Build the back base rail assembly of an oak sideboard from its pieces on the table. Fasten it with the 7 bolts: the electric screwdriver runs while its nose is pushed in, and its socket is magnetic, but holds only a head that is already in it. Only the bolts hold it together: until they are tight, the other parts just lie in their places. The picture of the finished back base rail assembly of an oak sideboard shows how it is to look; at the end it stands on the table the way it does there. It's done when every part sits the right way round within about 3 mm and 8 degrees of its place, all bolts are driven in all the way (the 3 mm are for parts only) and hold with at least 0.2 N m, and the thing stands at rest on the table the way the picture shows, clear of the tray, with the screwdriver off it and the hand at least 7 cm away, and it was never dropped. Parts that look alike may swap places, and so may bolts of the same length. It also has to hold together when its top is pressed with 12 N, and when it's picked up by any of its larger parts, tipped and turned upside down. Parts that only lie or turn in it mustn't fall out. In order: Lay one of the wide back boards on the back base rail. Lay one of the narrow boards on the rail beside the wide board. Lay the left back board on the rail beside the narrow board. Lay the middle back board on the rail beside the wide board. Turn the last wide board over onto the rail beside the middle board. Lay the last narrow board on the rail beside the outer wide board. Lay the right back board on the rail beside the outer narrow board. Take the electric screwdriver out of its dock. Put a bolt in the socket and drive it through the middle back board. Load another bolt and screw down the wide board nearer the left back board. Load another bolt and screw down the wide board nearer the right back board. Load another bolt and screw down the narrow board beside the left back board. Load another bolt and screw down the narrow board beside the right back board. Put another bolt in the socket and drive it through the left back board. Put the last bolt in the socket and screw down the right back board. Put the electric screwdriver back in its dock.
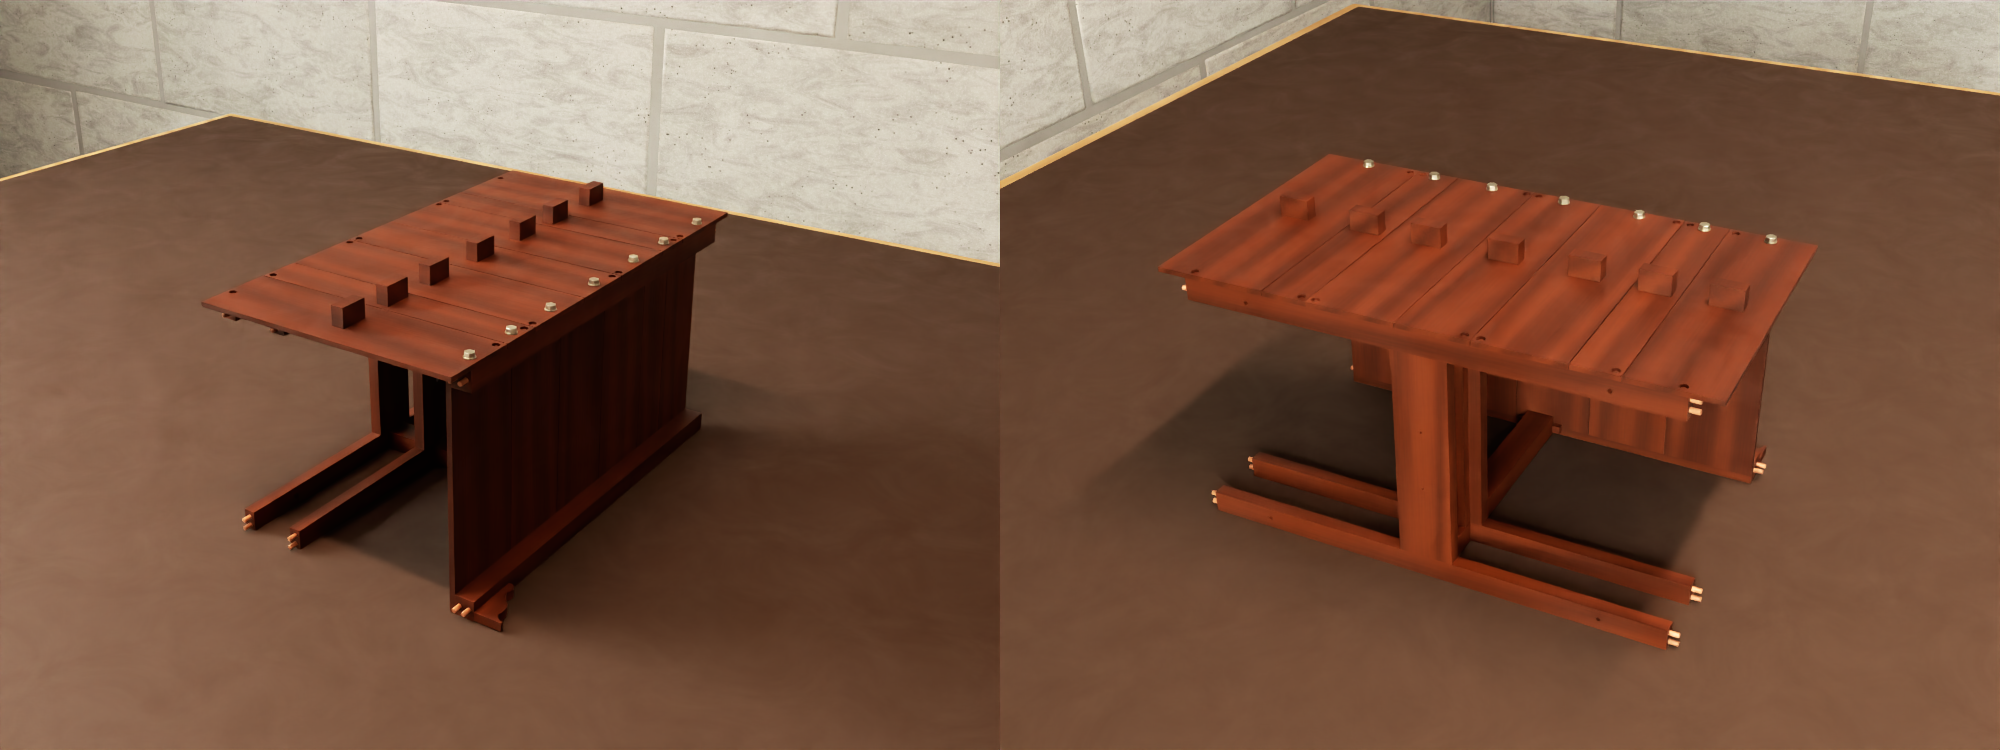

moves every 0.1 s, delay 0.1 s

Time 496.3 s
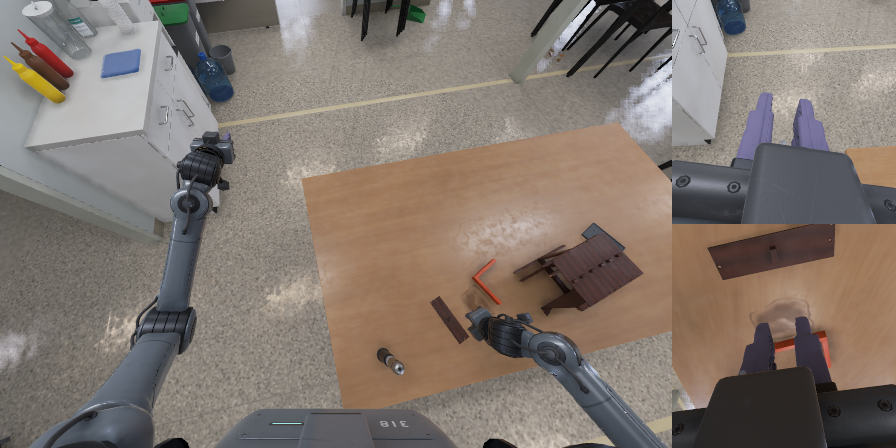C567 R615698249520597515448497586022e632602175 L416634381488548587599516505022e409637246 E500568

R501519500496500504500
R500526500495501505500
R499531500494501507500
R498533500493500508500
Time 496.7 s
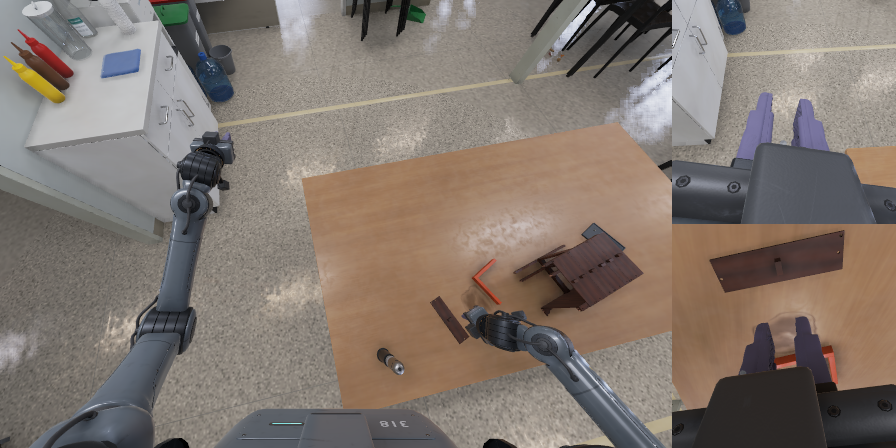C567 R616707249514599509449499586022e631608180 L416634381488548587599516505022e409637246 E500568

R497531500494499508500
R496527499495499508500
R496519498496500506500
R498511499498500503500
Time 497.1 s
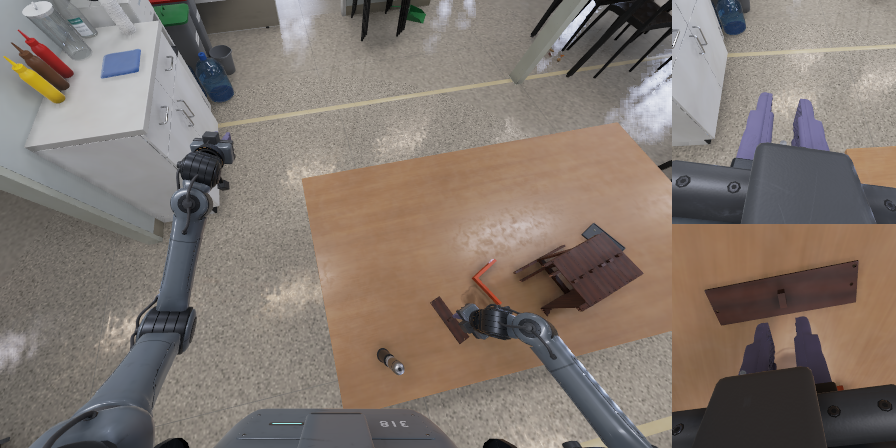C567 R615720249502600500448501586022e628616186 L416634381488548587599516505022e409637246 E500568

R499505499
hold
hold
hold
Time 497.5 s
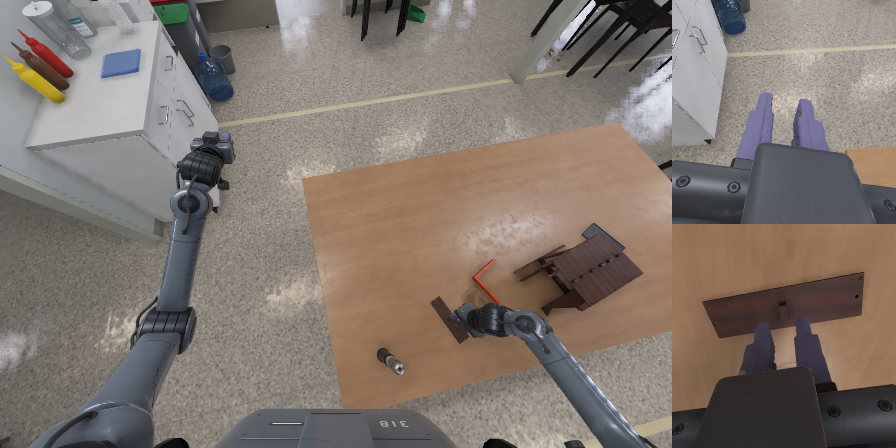C567 R614722249500600499448501586022e628617187 L416634381488548587599516505022e409637246 E500568

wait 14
R500501500
R500503500
R500506500
R500511500
R500515499
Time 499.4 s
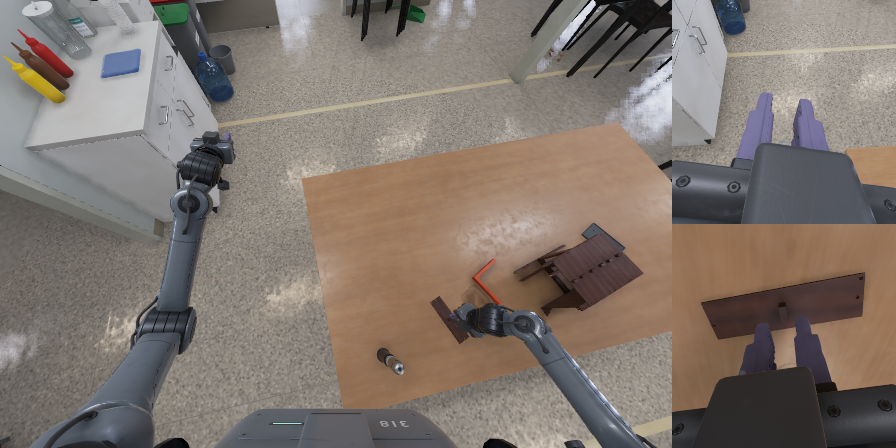C567 R615724249500600499448501586022e627618187 L416634381488548587599516505022e409637246 E500568

R499517499
R499517499
R500515500
R500511500
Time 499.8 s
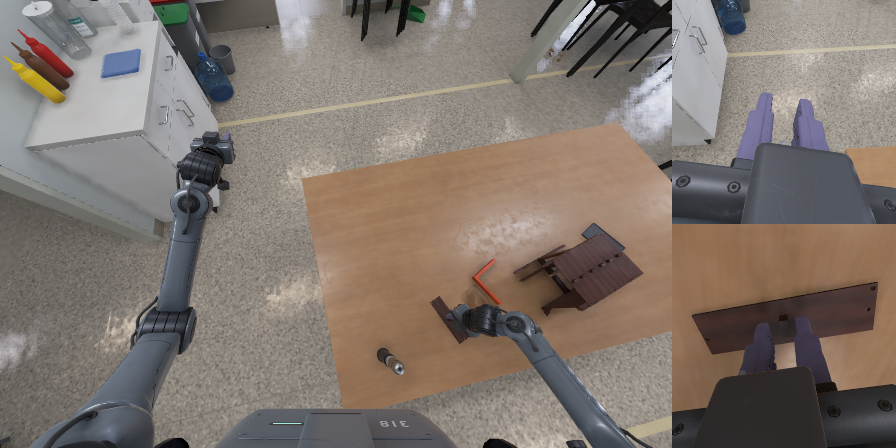C567 R614732249500600499448501586022e624621189 L416634381488548587599516505022e409637246 E500568

R500507501e494505500
R500504501
hold
hold
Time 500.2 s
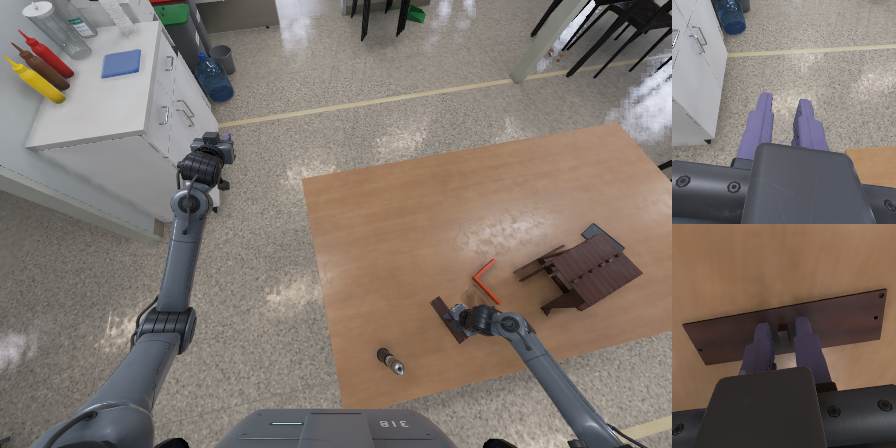C568 R614736245500600499448501585022e623624185 L416636377488548587599516505022e409638242 E500568

R500500500500500500478
hold
hold
hold
hold
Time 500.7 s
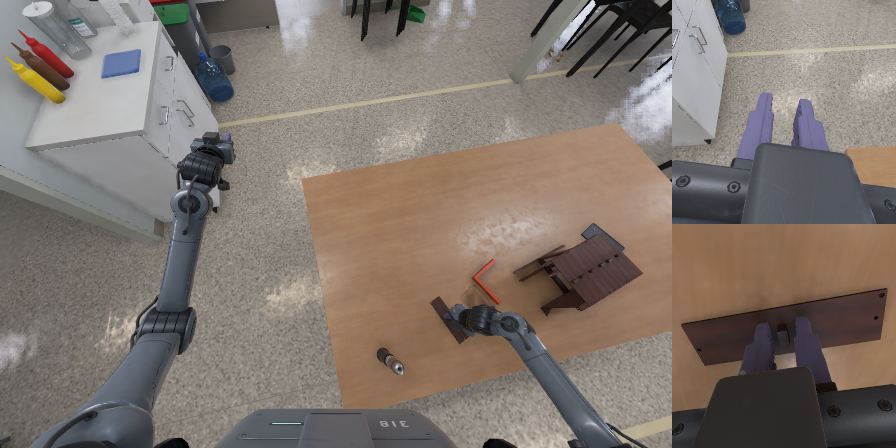C568 R614736245500600499448501585019e622625185 L416636377488548587599516505022e409638242 E500568

hold
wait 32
R500499500
R500496499
R501491499
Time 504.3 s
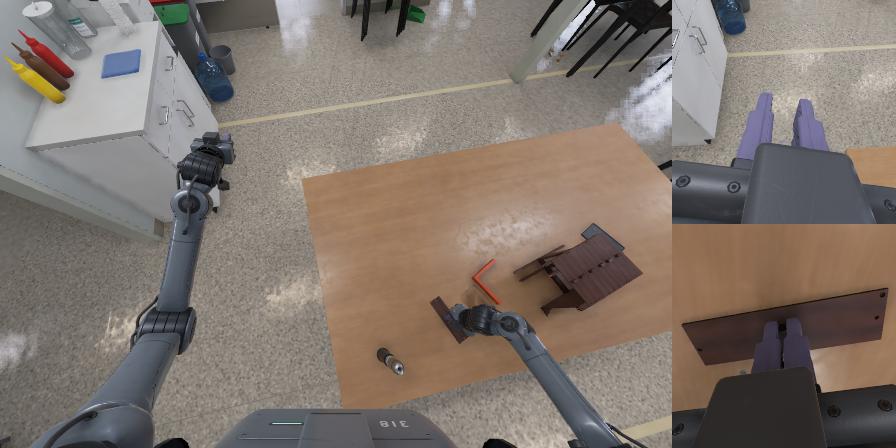C568 R614736245500600499448501585007e623624185 L416636377488548587599516505022e409638242 E500568

R501482499
R501475501500501500500
R504474503501503499500
R509475505502505497500
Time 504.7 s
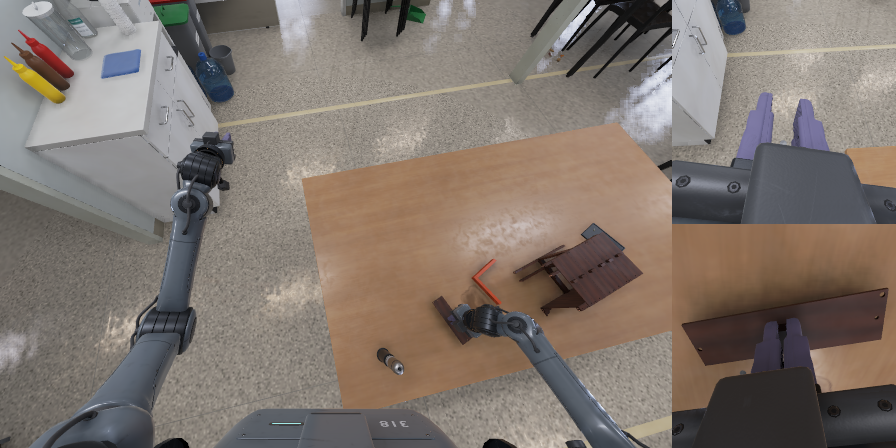C568 R615727245500600499449501586007e627619183 L416636377488548587599516505022e409638242 E500568

R514479509504508495500
R519483512506511494500
R521487514506514493500e499498491
R522489514507514493500
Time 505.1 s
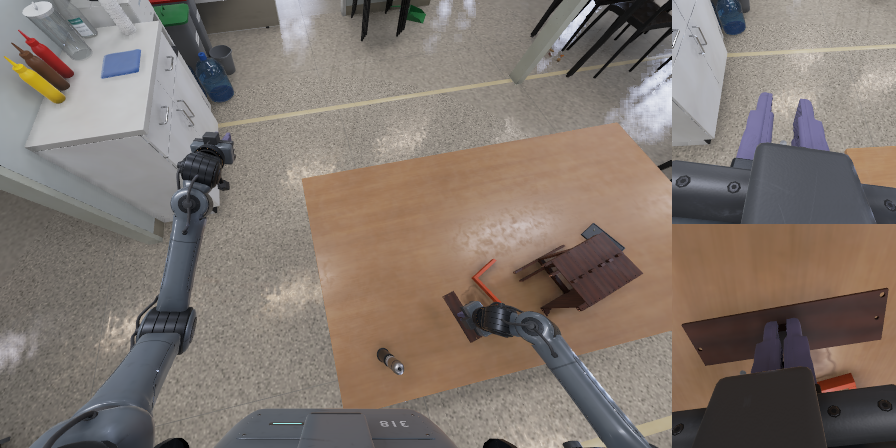C568 R621718249508599506462498592007e628616180 L416636377488548587599516505022e409638242 E500568

R522491513507514493500
R522491512507515493500
R521490512507515494500
R521489512507515494500
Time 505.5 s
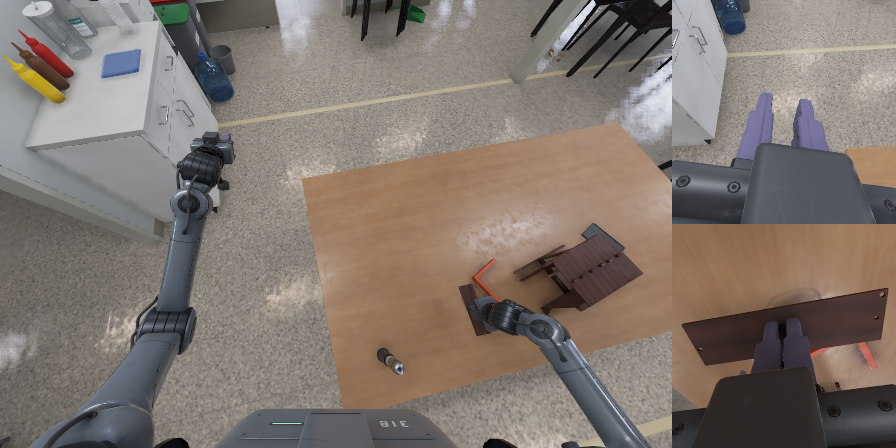C567 R629713257519597512480492598007e627614182 L416634381488548587599516505022e409637246 E500568

R523490511506515495500
R524490510506515495500
R524490510507515495500
R522489510507515495500
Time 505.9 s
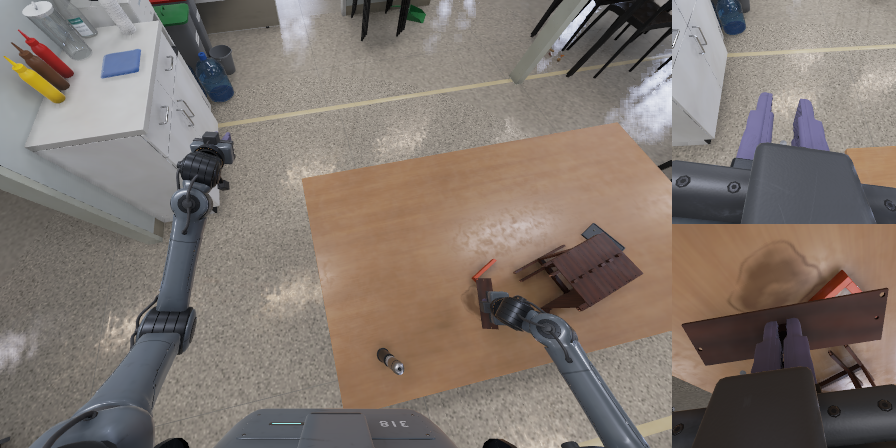C567 R638709262530594516502483599007e626616180 L416634381488548587599516505022e409637246 E500568

R521489509507515496500
R522489508507515496500
R521490505506516497500
R520490505506516497500
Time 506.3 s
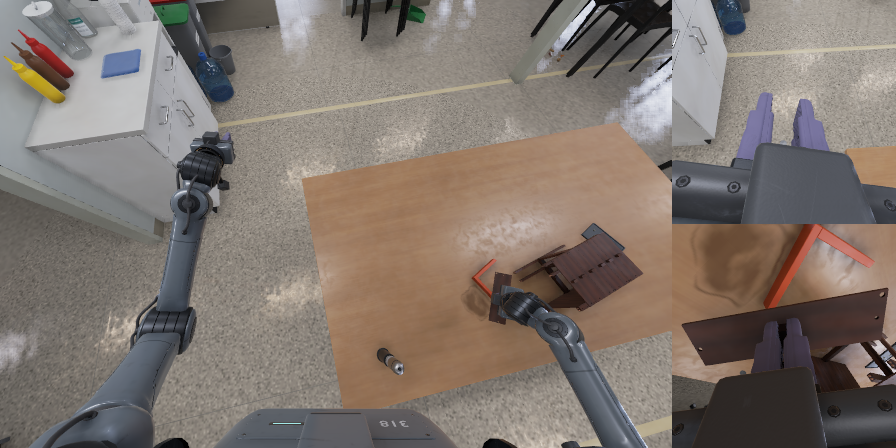C567 R647705265539590517523472593007e624617180 L416634381488548587599516505022e409637246 E500568

R519490505507516497500
R519489505507516498500
R518490504506515498500
R517491504506516498500
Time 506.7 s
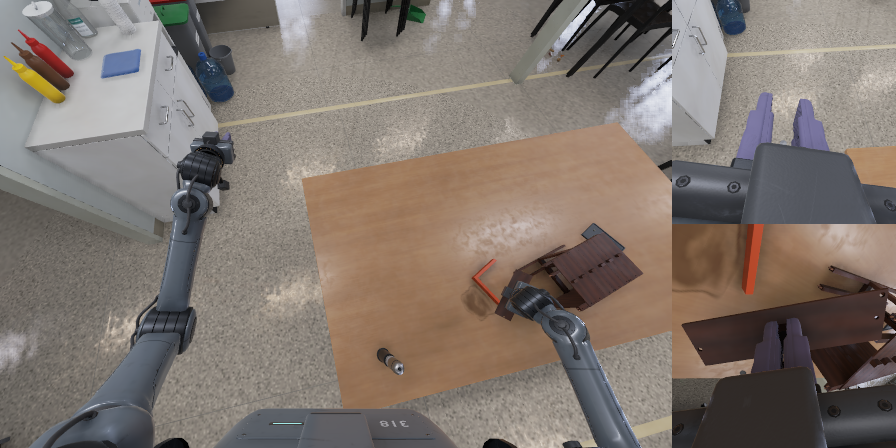C567 R656700268547587515546461580007e620622181 L416634381488548587599516505022e409637246 E500568

R518491503507516499500
R519490503507516499500
R518490503506516499500
R517491503506516500500
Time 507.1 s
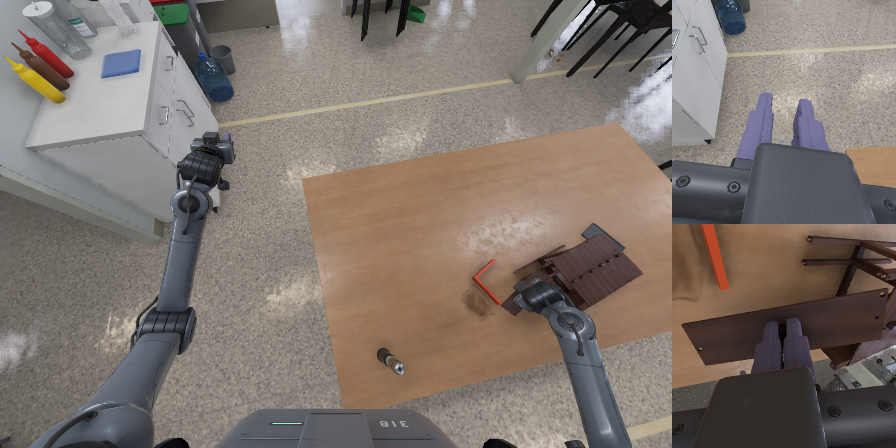C567 R663696269552585512563453562007e617627183 L416634381488548587599516505022e409637246 E500568

R517490502506516500500
R517489502506516500500
R516491501506516501500
R515492501506516501500
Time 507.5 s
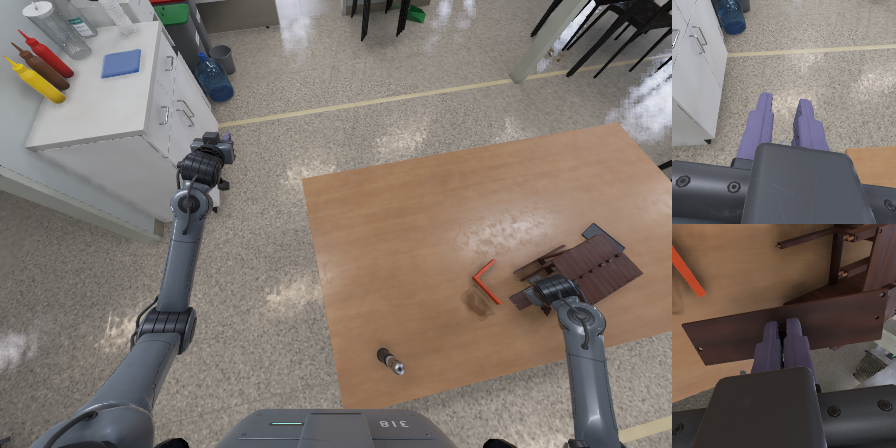C567 R669692271554584507574449543007e614630187 L416634381488548587599516505022e409637246 E500568

R514492501506516501500
R514492501506516501500
R513493500506516502500
R513493499506516502500
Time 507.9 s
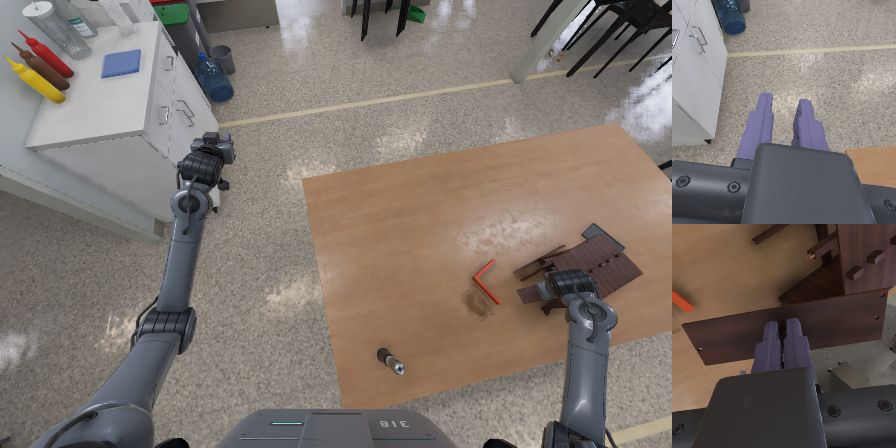C567 R676689272552585501584448515007e610636194 L416634381488548587599516505022e409637246 E500568

R513493499506516503500
R513493500506516503500
R512493501506516503500
R512494501506516504500
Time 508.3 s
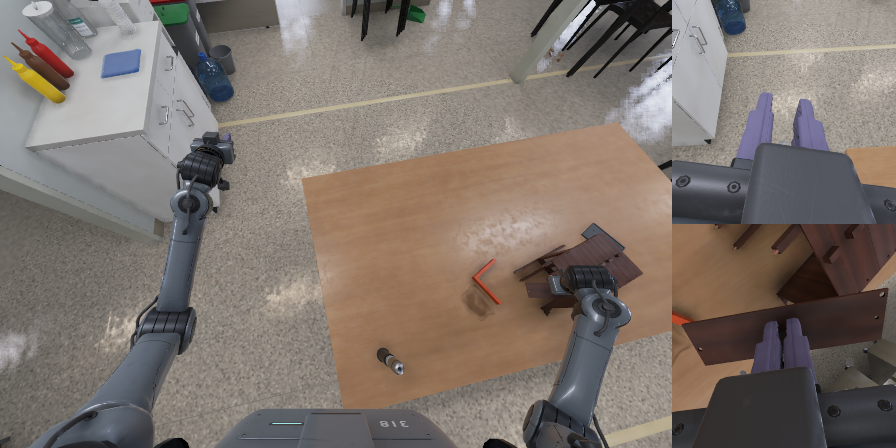C567 R681686272549587497587451492007e608638200 L416634381488548587599516505022e409637246 E500568

R512494500505516504500
R512493501505515504500
R510493501505515505500
R509494500506516506500
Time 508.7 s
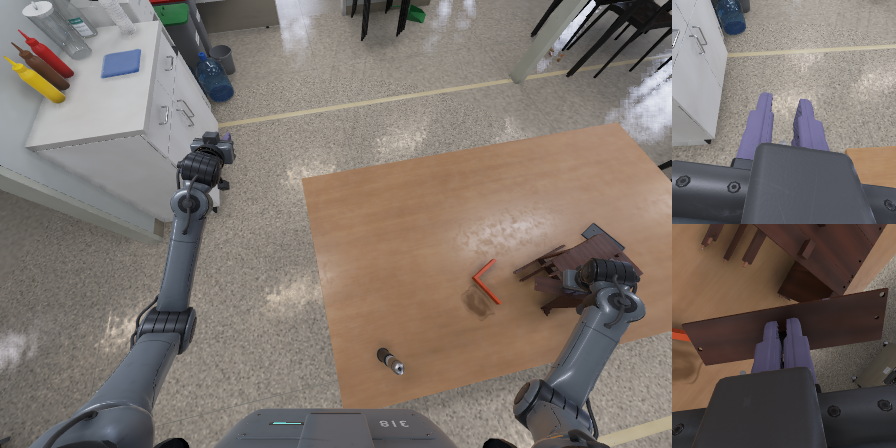C567 R686683273541591494585460465007e608639212 L416634381488548587599516505022e409637246 E500568

R508495501506516506500
R508494501505516506500
R508494501505516506500
R508495502505516507500
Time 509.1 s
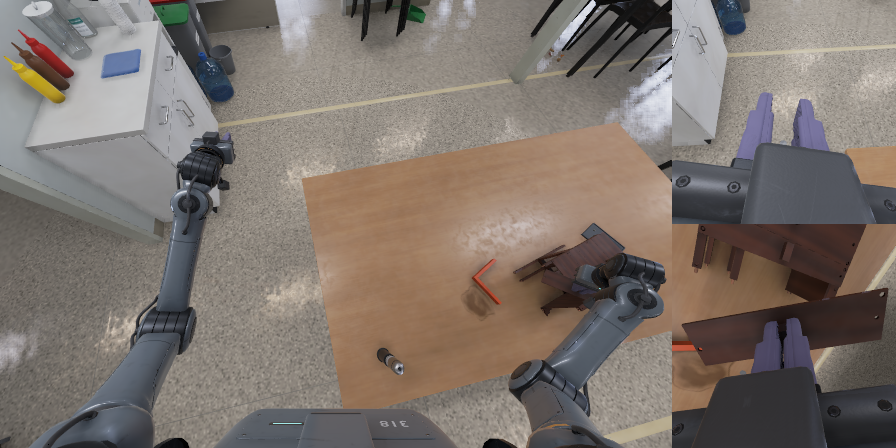C567 R689681274531595493578470445007e608638219 L416634381488548587599516505022e409637246 E500568

R506498502505515507500
R506500503504515507500
R507503503504515508500
R507505503505515509500
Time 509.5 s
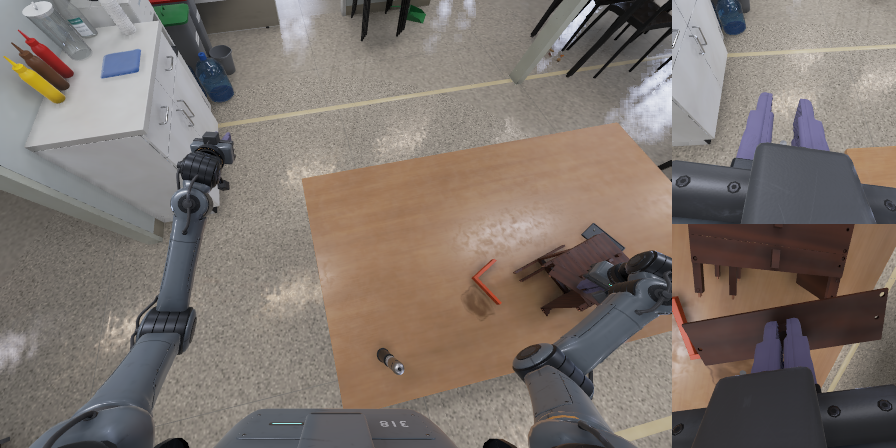C567 R693679275519598494565483426007e611634227 L416634381488548587599516505022e409637246 E500568

R506507503505514508500
R505510504504512508500
R505513504503510506500
R504514503502507504500
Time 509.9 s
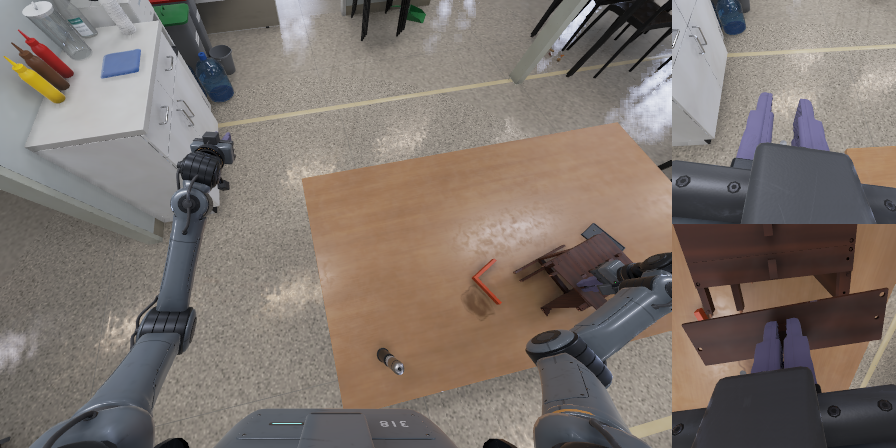C567 R696682277505600499549496413007e617628234 L416634381488548587599516505022e409637246 E500568

R502513501501504503500
R500510501
R500505501
hold
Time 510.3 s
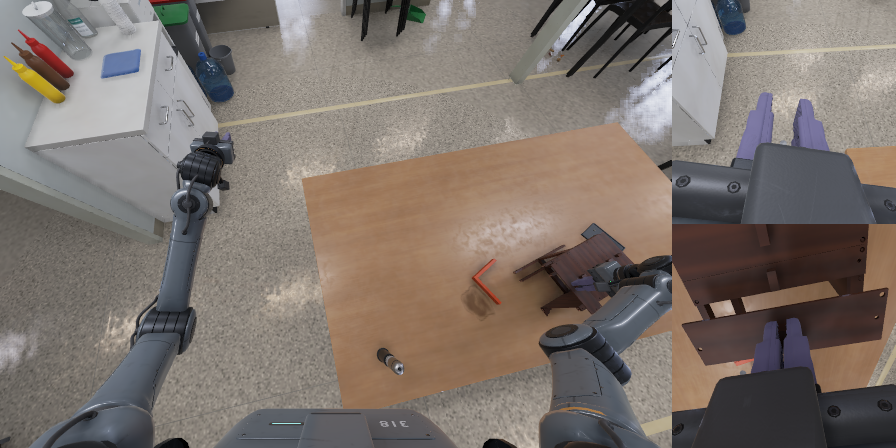C567 R697688278500600500543500410007e620624236 L416634381488548587599516505022e409637246 E500568

R500500500
hold
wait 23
R500502500
R500505501
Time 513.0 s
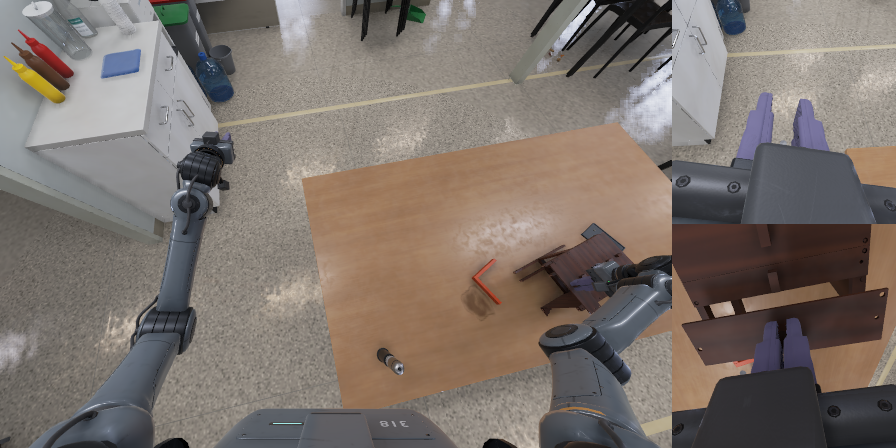C567 R697688278501600500543500410007e620624236 L416634381488548587599516505022e409637246 E500568

R501508501
R501510501501500501500
R500511501
R500511500
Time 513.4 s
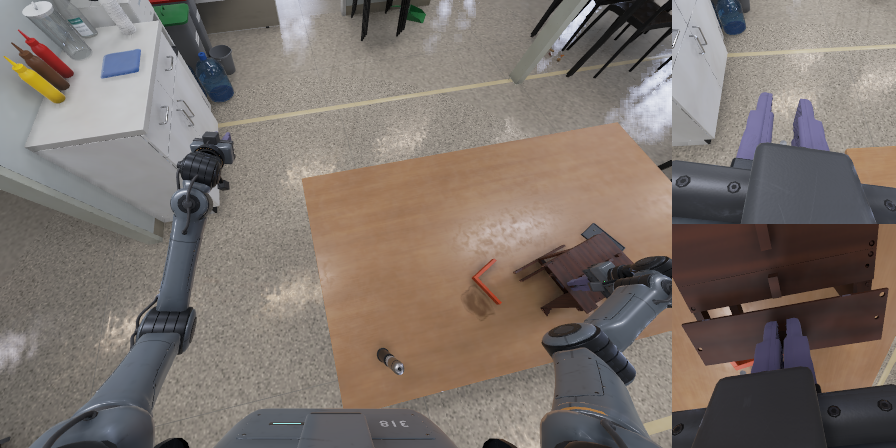C567 R698692279499600501543501410007e621622237 L416634381488548587599516505022e409637246 E500568

R500508500
R501505500
hold
hold
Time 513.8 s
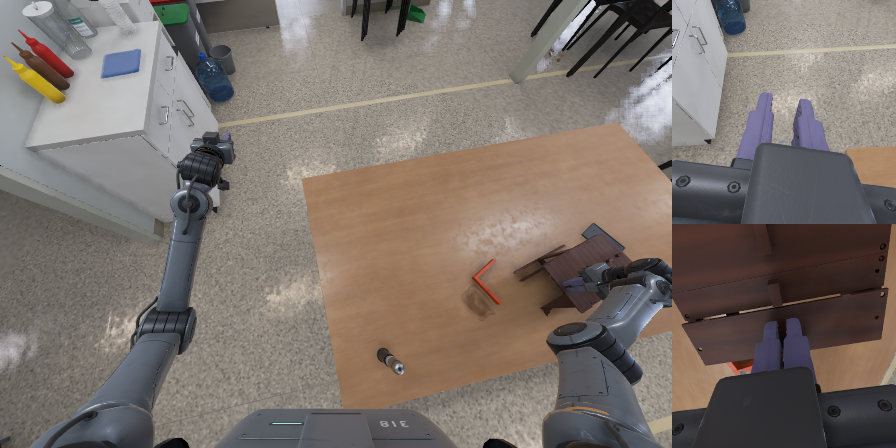C567 R698695279499600501543501410007e622621237 L416634381488548587599516505022e409637246 E500568

hold
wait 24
R500501500
hold
R500501500
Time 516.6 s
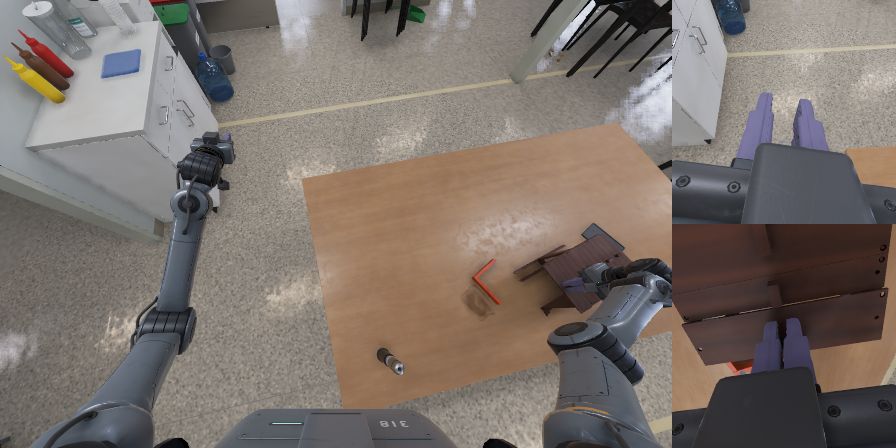C567 R698695279500600501543501410007e622621237 L416634381488548587599516505022e409637246 E500568

hold
hold
R500501501
R500502501
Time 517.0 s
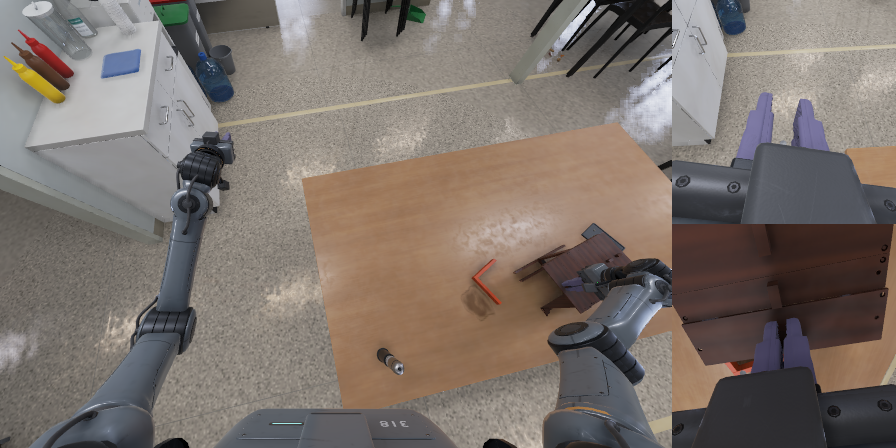C567 R698696279500600501543501410007e622621237 L416634381488548587599516505022e409637246 E500568

R499502500
R499503500
hold
R499504499
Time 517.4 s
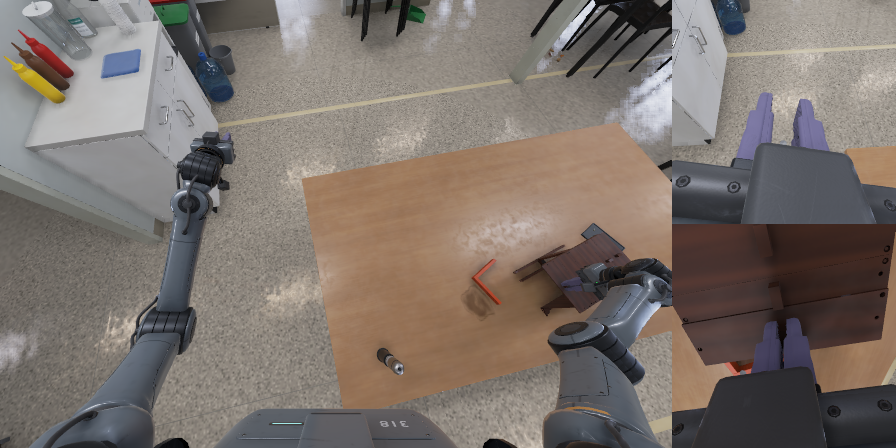C567 R698696279500600501543501410007e622621237 L416634381488548587599516505022e409637246 E500568

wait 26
R499503499
R499501499
R499500499
R499499499
R500499500
hold
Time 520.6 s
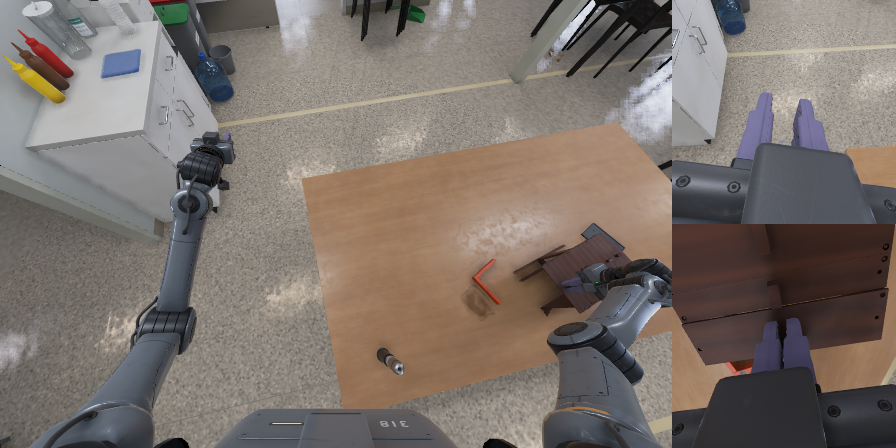C567 R697696279500600501543501410007e622621237 L416634381488548587599516505022e409637246 E500568

R501499500
hold
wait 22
R499500500
R499500501
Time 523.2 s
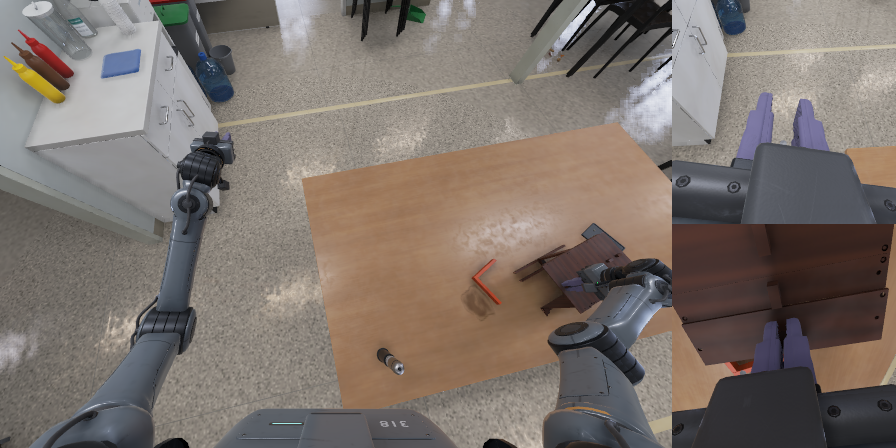C567 R698696279500600501543501410007e622621237 L416634381488548587599516505022e409637246 E500568

hold
R500500500
hold
hold
R500501500
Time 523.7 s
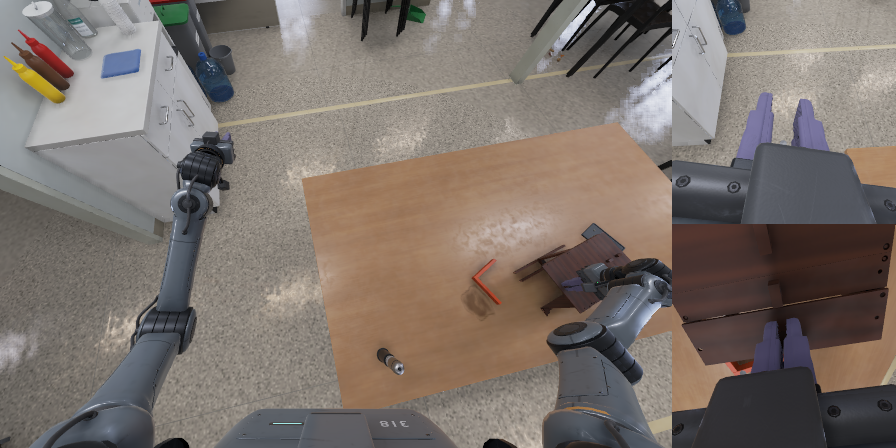C567 R697696279500600501543501410007e622621237 L416634381488548587599516505022e409637246 E500568

R500502500
R500502500
R500502499
R500502499
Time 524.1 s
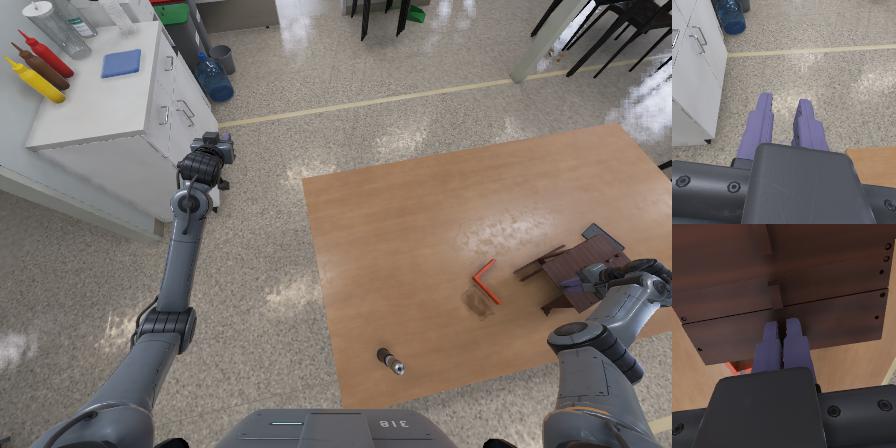C567 R697696279500600501543501410007e622621237 L416634381488548587599516505022e409637246 E500568

R500502500
hold
hold
hold
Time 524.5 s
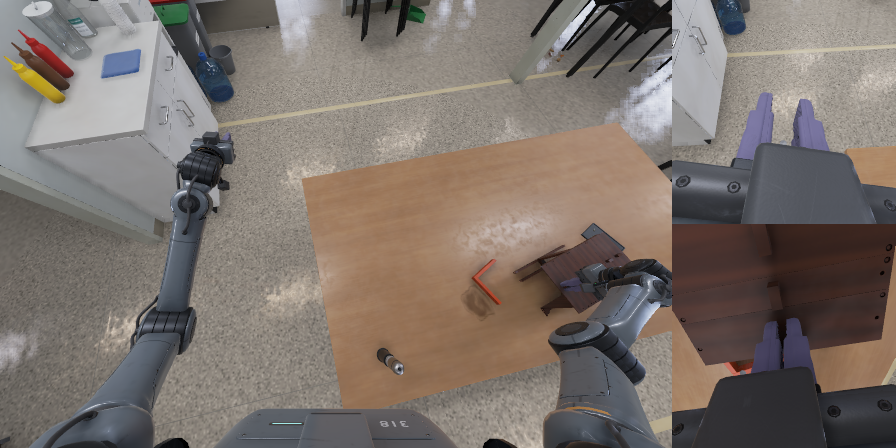C567 R697697279500600501543501410007e622621237 L416634381488548587599516505022e409637246 E500568

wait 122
R499502500500500500515
hold
hold
hold
hold
hold
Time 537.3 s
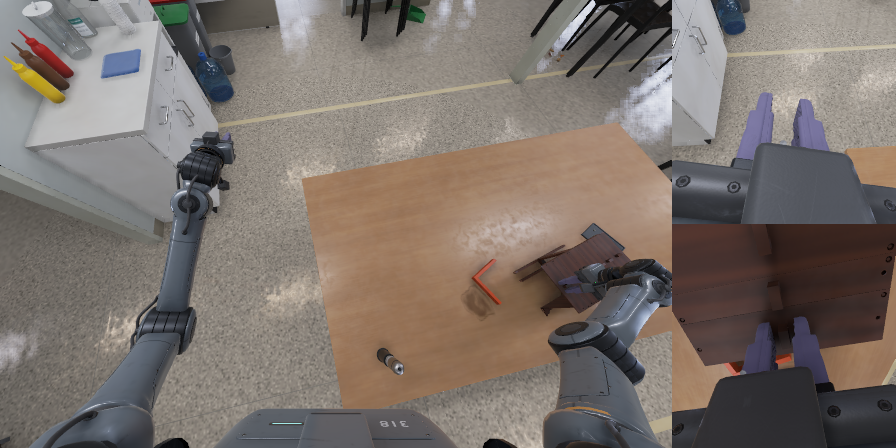C567 R697697279499600501543501410022e622621237 L416634381488548587599516505022e409637246 E500568

R500498500
R500493500
R500487499500500499500
R500480497500498497500
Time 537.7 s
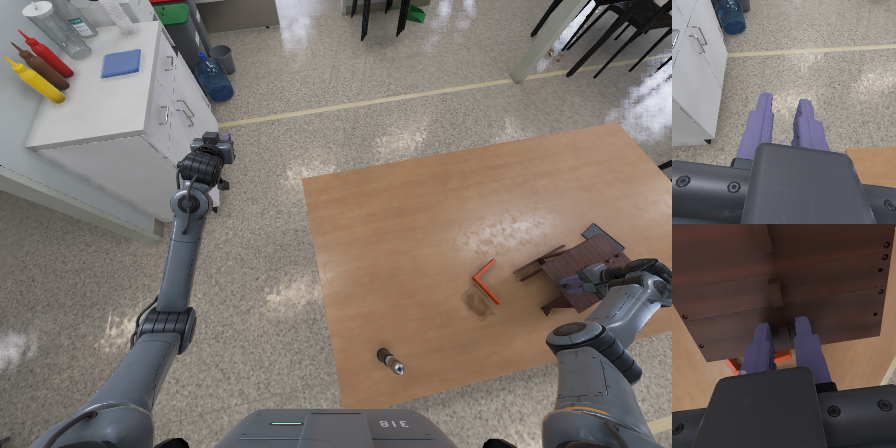C567 R697695279500600501543501410022e622622237 L416634381488548587599516505022e409637246 E500568

R498477493500495495506
R495477490500493492500
R490483488499491490511
R484492488499489490500
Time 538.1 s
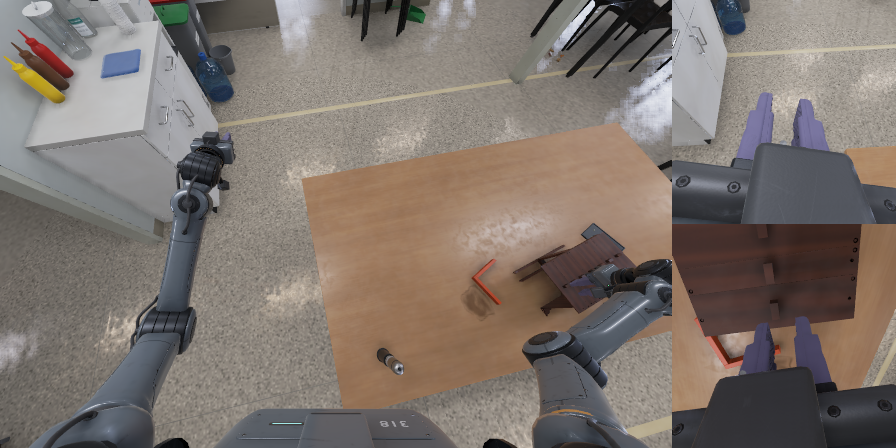C567 R695685275510600501550496413022e615630232 L416634381488548587599516505022e409637246 E500568

R475500492499487491516
R468507497498486493500
R462512500497486494504
R459513501497486496500
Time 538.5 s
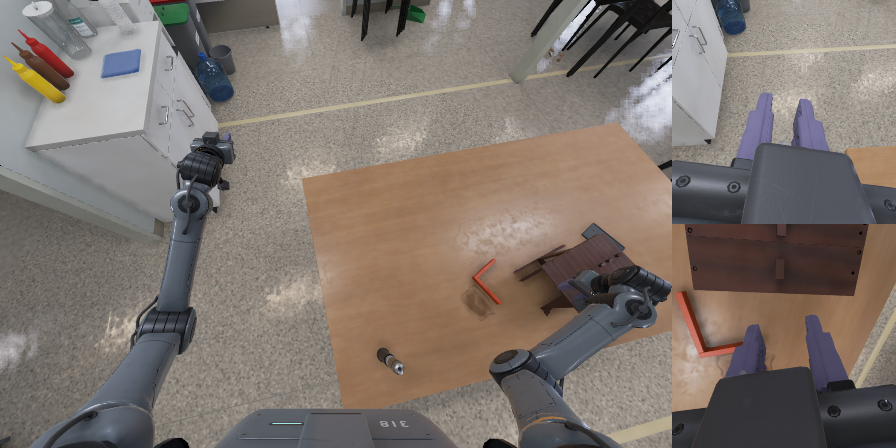C567 R683686272522598502565487425043e601641223 L416634381488548587599516505022e409637246 E500568

R458515500497487497504
R457517502497488498500
R456517502497489498503
R457515502498490498500
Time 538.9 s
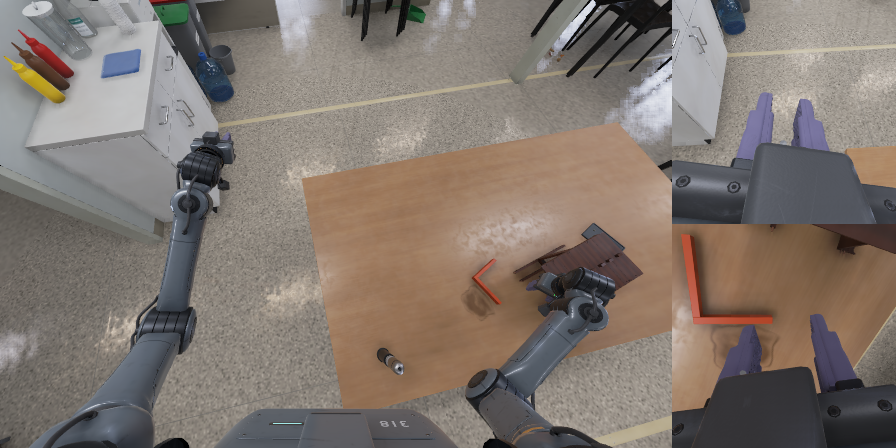C567 R664693272526596502577480439050e588648212 L416634381488548587599516505022e409637246 E500568

R456513502498490499503
R454512502498491499500
R454510502498492498503
R455510502498492498500
